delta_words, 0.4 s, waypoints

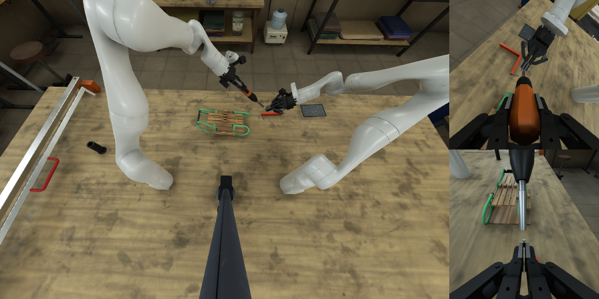R 260 697 573, -81 59 3, 4 0 100, 2. L 94 556 576, 69 72 -4, 35 -39 -85, 33. Camera 803, 0 91 41, 100 0 0

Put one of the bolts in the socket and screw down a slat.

R left 4 up 4 tipaway 0 close 2 L up 1 tipaway 0 close 10
